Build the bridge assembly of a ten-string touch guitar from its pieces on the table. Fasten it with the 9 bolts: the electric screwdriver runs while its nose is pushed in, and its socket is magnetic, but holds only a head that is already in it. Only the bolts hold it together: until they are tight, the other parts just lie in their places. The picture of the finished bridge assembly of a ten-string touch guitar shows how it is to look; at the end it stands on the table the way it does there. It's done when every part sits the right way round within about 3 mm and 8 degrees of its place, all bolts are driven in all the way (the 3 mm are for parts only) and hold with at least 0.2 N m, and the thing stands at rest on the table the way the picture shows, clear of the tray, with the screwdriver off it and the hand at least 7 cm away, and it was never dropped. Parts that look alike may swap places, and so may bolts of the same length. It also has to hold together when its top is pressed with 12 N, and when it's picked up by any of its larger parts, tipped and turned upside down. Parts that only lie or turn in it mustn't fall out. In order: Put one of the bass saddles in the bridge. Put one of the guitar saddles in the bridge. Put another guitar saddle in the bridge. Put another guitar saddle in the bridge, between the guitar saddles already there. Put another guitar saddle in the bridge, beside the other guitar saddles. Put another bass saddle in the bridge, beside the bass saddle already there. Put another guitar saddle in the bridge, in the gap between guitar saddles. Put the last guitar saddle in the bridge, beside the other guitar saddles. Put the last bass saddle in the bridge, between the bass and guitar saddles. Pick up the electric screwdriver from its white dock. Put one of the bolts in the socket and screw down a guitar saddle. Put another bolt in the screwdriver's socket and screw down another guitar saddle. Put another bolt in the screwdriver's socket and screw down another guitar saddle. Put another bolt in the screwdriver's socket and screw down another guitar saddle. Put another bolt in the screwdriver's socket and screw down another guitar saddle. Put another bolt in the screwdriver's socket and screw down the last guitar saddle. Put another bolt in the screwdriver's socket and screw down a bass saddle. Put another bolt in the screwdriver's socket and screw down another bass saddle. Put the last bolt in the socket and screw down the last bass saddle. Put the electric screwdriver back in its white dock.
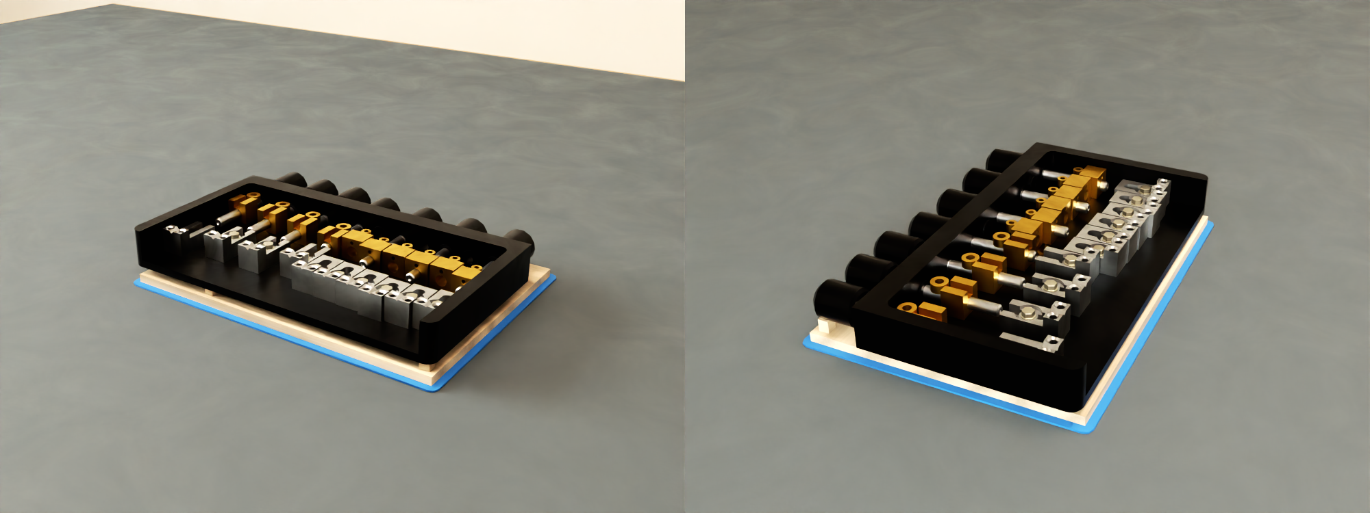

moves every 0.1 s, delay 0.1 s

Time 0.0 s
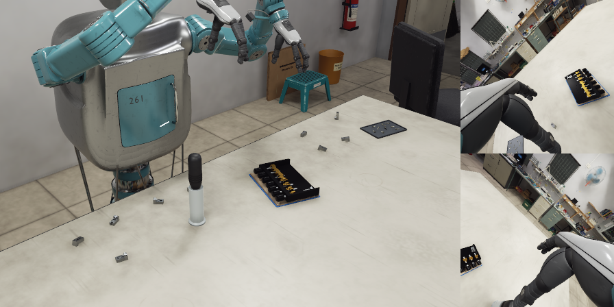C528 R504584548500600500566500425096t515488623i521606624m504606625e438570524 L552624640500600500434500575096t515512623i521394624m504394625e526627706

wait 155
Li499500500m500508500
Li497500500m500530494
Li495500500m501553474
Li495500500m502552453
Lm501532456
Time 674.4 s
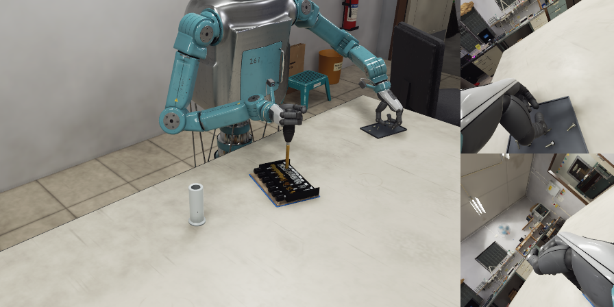C528 R564646590594490468467495406000t536563602i520534572m506533571e459671638 L651696674485598490421494562003t517466606i518440608m506456574e625643766

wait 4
Ri502510484
hold
R500500500
R500498500
R499497500
hold
R499499500
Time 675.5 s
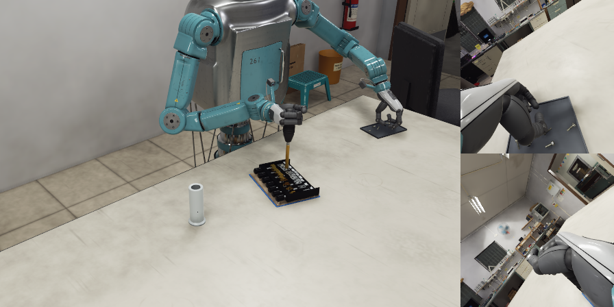C528 R564646590594491468467495406000t536563602i520534572m506533571e459671638 L651696674484598490421494562003t517466606i518440608m506456574e625643766

R500501500
R500502500
hold
hold
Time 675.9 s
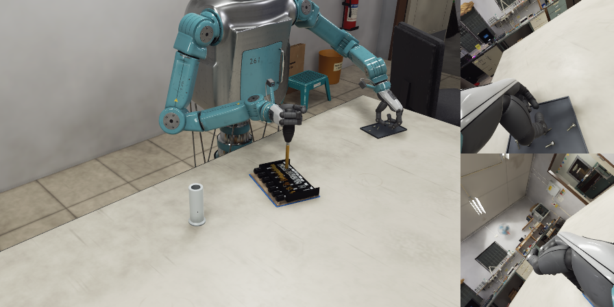C528 R564646590594490468467495406000t536563602i520534572m506533571e459671638 L651696674484598490421494562003t517466606i518440608m506456574e625643766

Rm499511487
hold
hold
Rm500511486
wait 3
R500500499
R500498499
hold
R500497500m501511486
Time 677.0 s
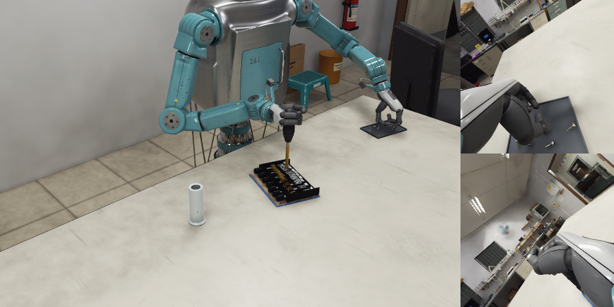C528 R564646590594491468467495406000t536563602i520534572m505534572e459671638 L651696674484598490421494562003t517466606i518440608m506456574e625643766

R501499501
R501502501i502510484
R500503500
hold
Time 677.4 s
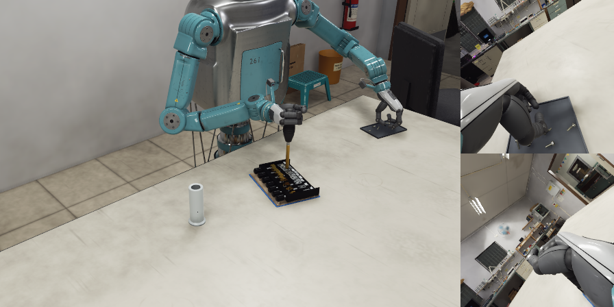C528 R564646590594490468467495406000t536563602i520534572m506534572e459671638 L651696674484598490421494562003t517466606i518440608m506456574e625643766

hold
hold
R500501500
hold
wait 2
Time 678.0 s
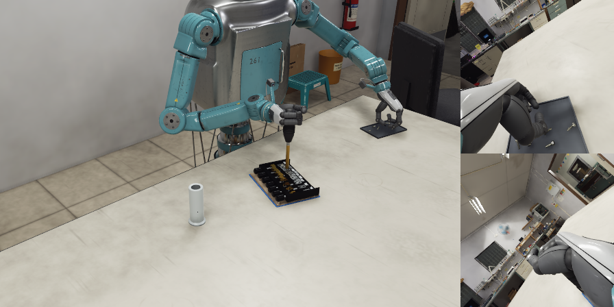C528 R564646590594491468468495406000t536563602i520534572m506533571e459671638 L651696674484598490421494562003t517466606i518440608m506456574e625643766

Rm500510485
hold
R500499500
R500497500
R499497501
R499498502
R500500502
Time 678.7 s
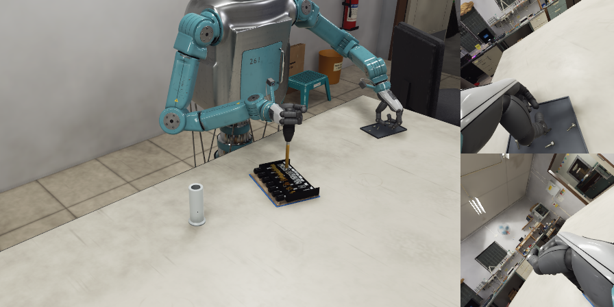C528 R564646590594491468467495406000t536563602i519534572m505533571e459671638 L651696674484598490421494562003t517466606i518440608m506456574e625643766

R501502501
hold
hold
hold
hold
hold
hold
hold
hold
hold
Rm500511486
R500500500
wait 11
R500499500
R500498500
hold
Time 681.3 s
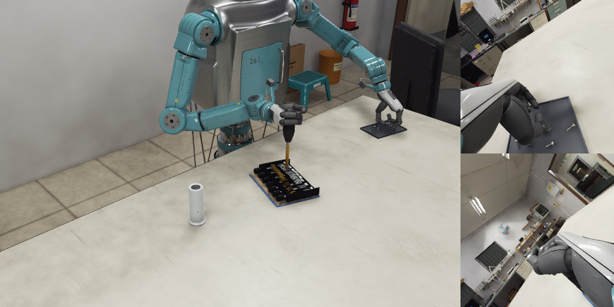C528 R564646590594490468468495406000t536563602i519534572m505533571e459672639 L651696674484598490421494562003t517466606i518440608m506456574e625643766

hold
R500500500
R500502500
hold
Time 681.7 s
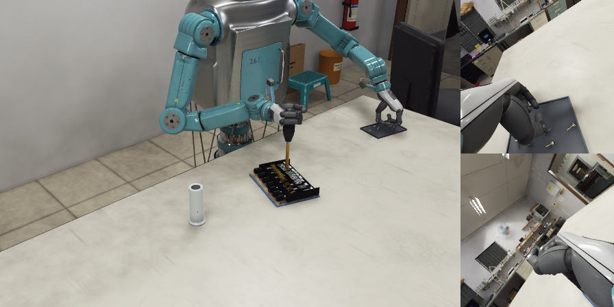C528 R564646590594490468467495406000t536563602i519534572m505533571e459672639 L651696674484598490421494562003t517466606i518440608m506456574e625643766

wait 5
Rm501511486
hold
hold
hold
R501502500
R501503500m500511486
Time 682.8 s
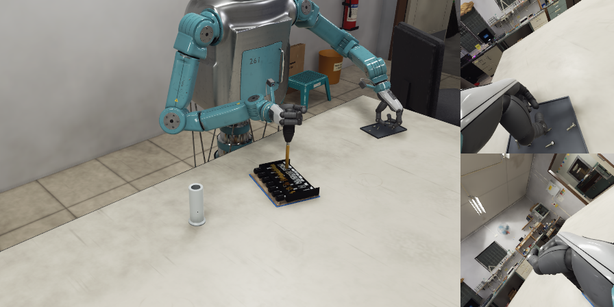C528 R564646590594491468468495406000t536563602i519534572m506533571e459672639 L651696674484598490421494562003t517466606i518440608m506456574e625643766

R500504500i503510484
R500504500
hold
hold
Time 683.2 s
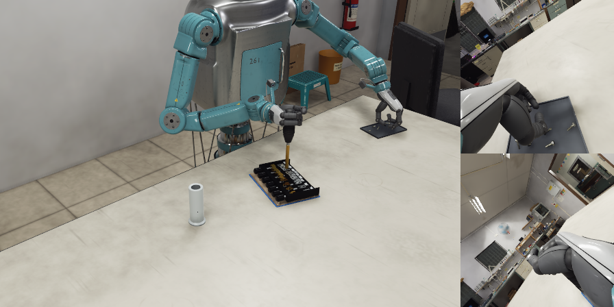C528 R564647590594491468468495406000t536563602i520534572m506533571e459672639 L651696674485598490421494562003t517466606i518440608m506456574e625643766

hold
hold
Ri502510484
R500501500
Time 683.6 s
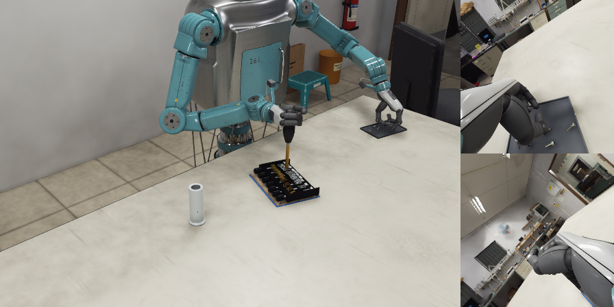C528 R564647590594491468468495406000t536563602i520534572m506533571e459672639 L651696674484598490421494562003t517466606i518440608m506456574e625643766

R500499500
R500498500e499499497
hold
hold
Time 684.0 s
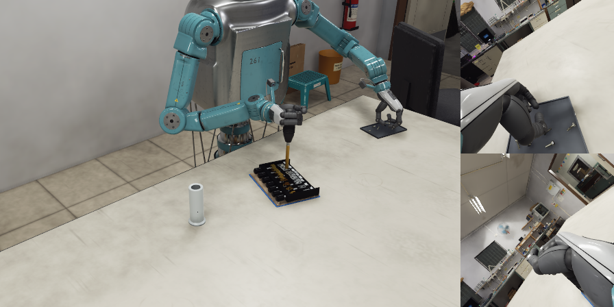C528 R564647590594491468468495406000t536563602i520534572m506533571e459671639 L651696674484598490421494562003t517466606i518440608m506456574e625643766

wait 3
R500500500m500511486
R500502499
R501504499
R501505500
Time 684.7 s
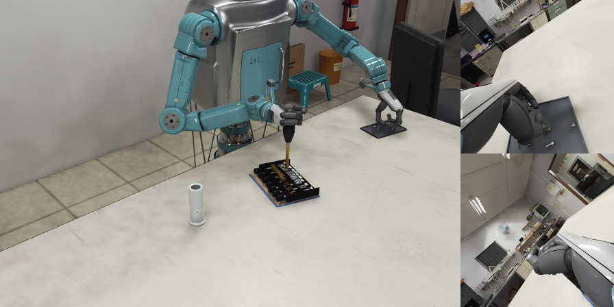C528 R564647590594491468468495406000t536563602i520534572m506533571e459671638 L651696674485598490421494562003t517466606i518440608m506456574e625643766

hold
R500504500
hold
hold
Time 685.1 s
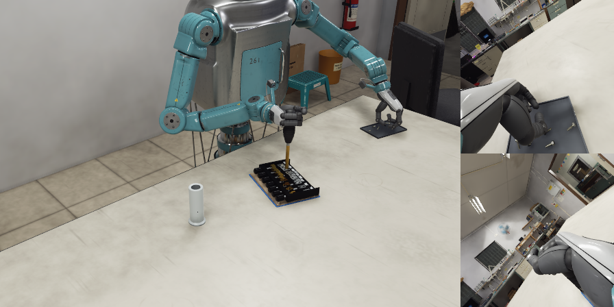C528 R564647590594491468468495406000t536563602i520534572m506533571e459671639 L651696674485598490421494562003t517466606i518440608m506456574e625643766

hold
hold
R500504499
hold
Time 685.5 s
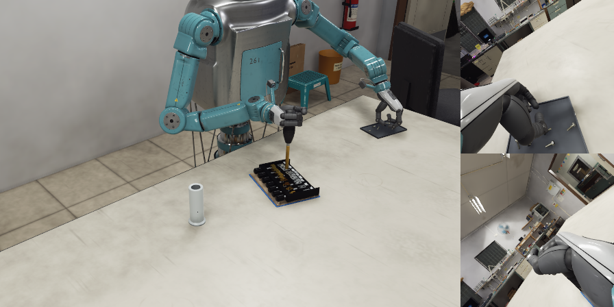C528 R564648590594491468468495406000t536563602i520534572m506533571e459671639 L651696674484598490421494562003t517466606i518440608m506456574e625643766

hold
hold
R500504500
hold
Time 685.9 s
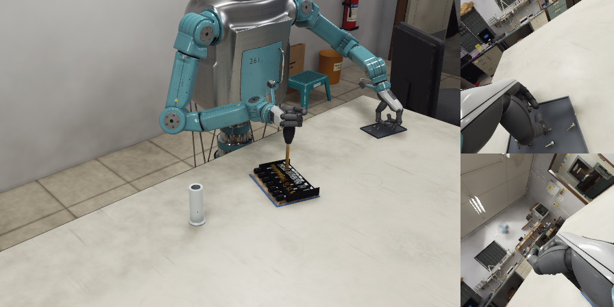C528 R564648590594491468468495406000t536563602i520534572m506533571e459671639 L651696674484598490421494562003t517466606i518440608m506456574e625643766

hold
hold
hold
Ri502510483
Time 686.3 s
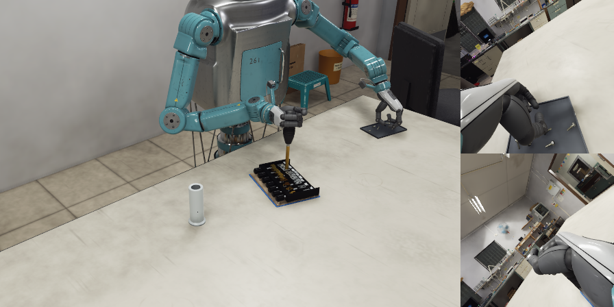C528 R564648590594492468468495406000t536563602i520534572m506533571e459671639 L651696674484598490421494562003t517466606i518440608m506456574e625643766

hold
R500504500
hold
hold
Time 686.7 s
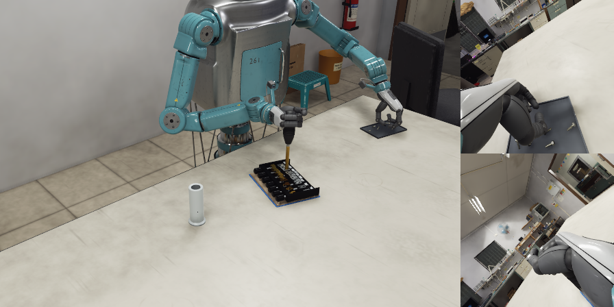C528 R564648590594491468468495406000t536563602i520534572m506533571e459671639 L651696674485598490421494562003t517466606i518440608m506456574e625643766

R500503499
hold
hold
R500503500
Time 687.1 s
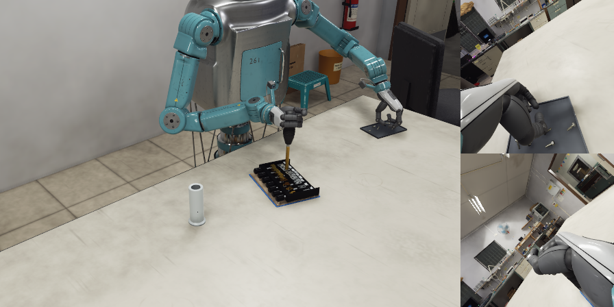C528 R564648590594492468468495406000t536563602i520534572m506533571e459671639 L651696674484598490421494562003t517466606i518440608m506456574e625643766

hold
hold
hold
hold
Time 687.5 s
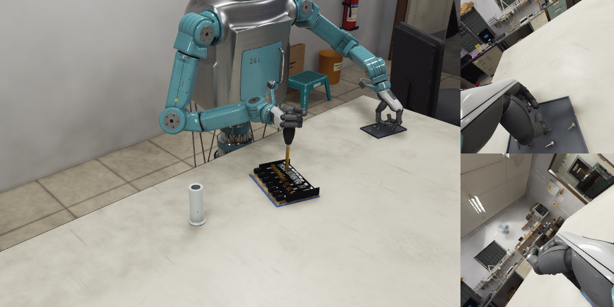C528 R564648590594492468468495406000t536563602i520534572m506533571e459671639 L651696674485598490421494562003t517466606i518440608m506456574e625643766

hold
hold
Ri502510484
R500500500
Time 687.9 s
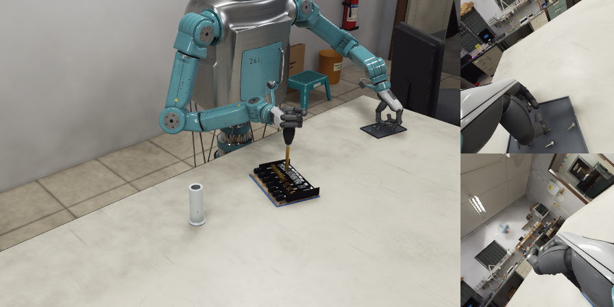C528 R564648590594491468468495405000t536563603i519534572m506533571e459671639 L651696674485598490421494562003t517466606i518440608m506456574e625643766

R499497500m499511486
hold
hold
Rm500511486
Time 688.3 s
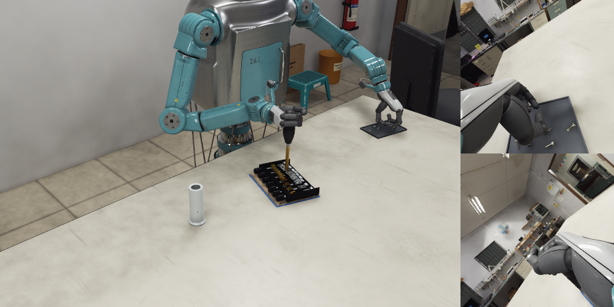C528 R564648590594491468468495406000t536563603i519534572m505533571e459671639 L651696674484598490421494562003t517466606i518440608m506456574e625643766

R500500500i502510484
hold
hold
hold
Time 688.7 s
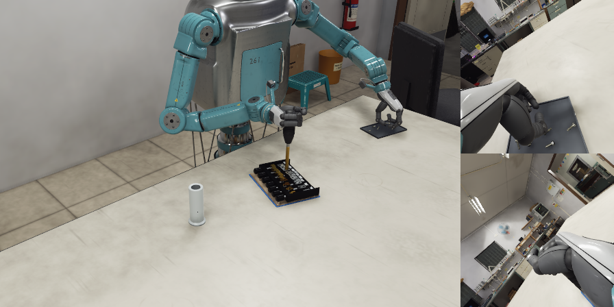C528 R564648590594491468467495406000t536563603i519534572m505533571e459671639 L651696674485598490421494562003t517466606i518440608m506456574e625643766

Ri502510485
Rm501511486
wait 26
Rm500511487
Ri503510485
hold
hold
hold
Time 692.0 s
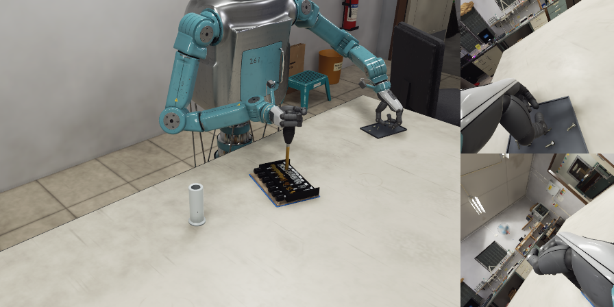C528 R564648590594491468468495406000t536563603i520534572m505533571e459671639 L651696674484598490421494562003t517466606i518440608m506456574e625643766

hold
Rm500511486
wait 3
Ri502510485
hold
L494500500500499500500
L481501501500497500500
L470503501500496500500
L465506502500495500500
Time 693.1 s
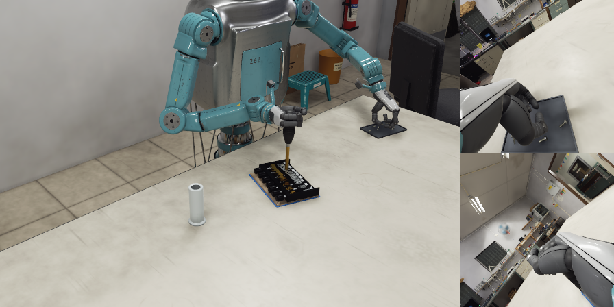C528 R564648590594491468468495406000t536563603i520534573m505533571e459671639 L646696674485598489420494559003t517466606i518440608m506456574e624644766

L471507502500495500500
L485508501
L496508500
Ri502510484 L500507499
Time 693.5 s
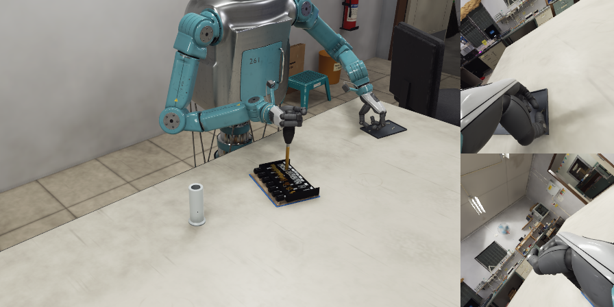C528 R564648590594491468468495406000t536563603i520534573m505533571e459671639 L636699675486598488417494555003t517466606i518440608m506456574e620649767

L501506499
L501505500
L501505500
L500505500
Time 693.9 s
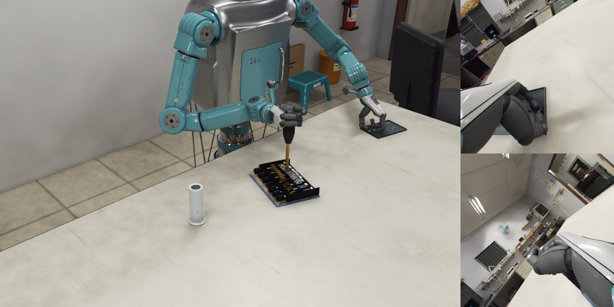C528 R564648590594491468468495406000t536563603i519534572m505533571e459671639 L637701674486598488417494555002t517466606i518441607m506456574e619650767

hold
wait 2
Lt500496499i500502500m500500498
Lt501493497i501505498m500500497
Lt501493497i501506498m500500497
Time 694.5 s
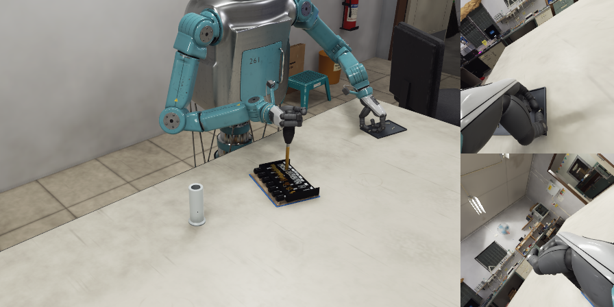C528 R564648590594491468468495406000t536563603i519534572m505533571e459671639 L637701674486598488417495555000t517464606i519442606m506456573e619650767

L499504501t501495498m500500497
Lt500497499i500503499m500500497
Lt500497499i500503499m500500497
L499503501t500497499i500504499m500500497
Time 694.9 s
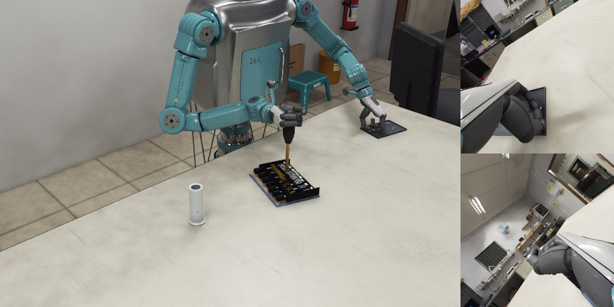C528 R564648590594491468468495406000t536563603i519534572m505533571e459671639 L637702674486598488417495555000t518459604i519445605m506456569e619650767

Li501504499m500500497
Lt501496499i501505499m500500497
Lm500500497
Rm501510485 Lm500500497
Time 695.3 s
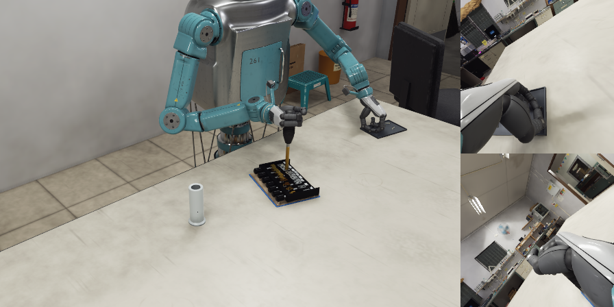C528 R564648590594491468468495406000t536563603i519534572m505533571e459671639 L637702674486598488417495555000t518459604i519446606m506456566e619650767

L499502501t500495498i500505498m500499498
L498499501
L499497501i501506498m500499499
L500494500i501506497
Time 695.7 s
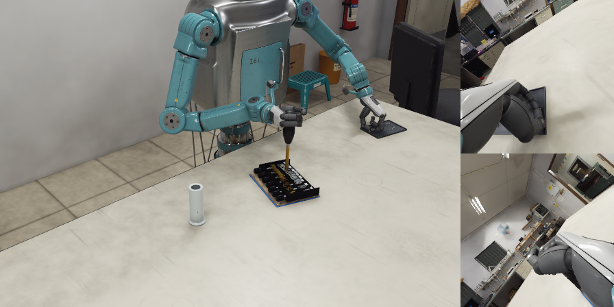C528 R564648590594491468467495406000t536563603i519534572m506533571e459671639 L636701675485598488417494555000t518459605i519446607m506456563e619650767

L501491500t500494497
L500490500
Rm500511486 L499493500
L499497500t501494497
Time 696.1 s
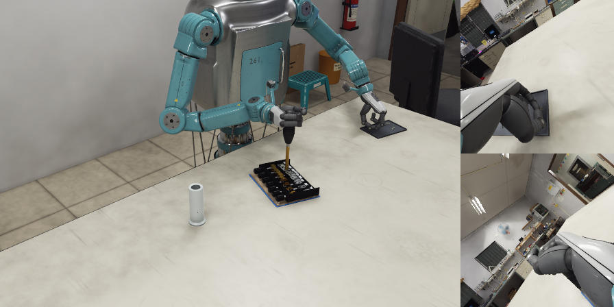C528 R564648590594491468468495406000t536563603i519534572m506533571e459671639 L637698675486598488417494555000t518459605i519446607m506455563e620649767

hold
hold
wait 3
R500499500 L500498499499500501500
R499497500 L499491496495500503500
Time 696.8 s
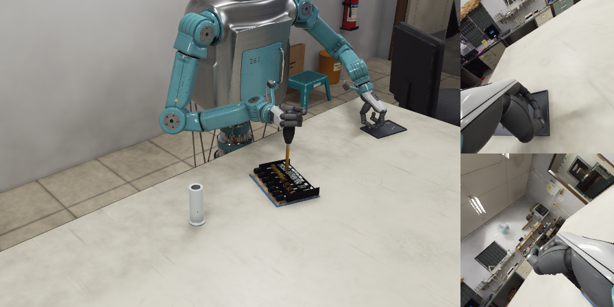C528 R564648590594491468467495406000t536563603i519534572m506533571e459671639 L636697675485598488417494555000t518459605i519446607m506455563e620648767

R499492501 L497484493491500506500e505492506
R500485501 L493479490488501509500
R503479502501499500500 L491477486486501511500
R508473503504498498500e513499490 L490478484486500511500
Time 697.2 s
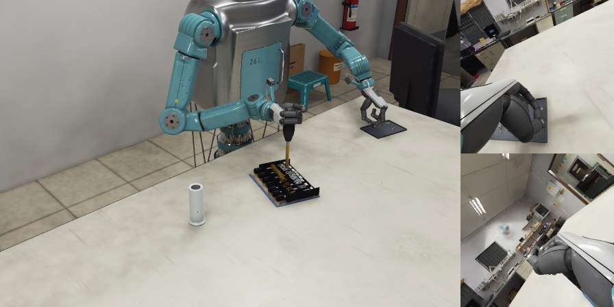C528 R564645590594490468468495406000t536563603i519534572m506533571e460672638 L635692671477595478418494556000t518459605i519446607m506455563e621646769

R514470505506496497500 L488481482486500511500
R519470507507496496500 L485485480486501512500
R523473509507495495500 L484488479486501512500i501506496
R527477511508495495500e536501495 L485491478486501512500
